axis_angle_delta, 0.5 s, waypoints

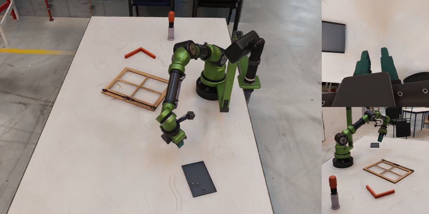R 185 441 95, -21 -28 -94, 68 -73 7, 22. Camera 219 1229 1043, 3 -72 -69, -100 -4 -1

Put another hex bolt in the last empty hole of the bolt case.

position: -5.2 8.5 -1.8; rotation: 0.27 -0.18 0.95 42.2
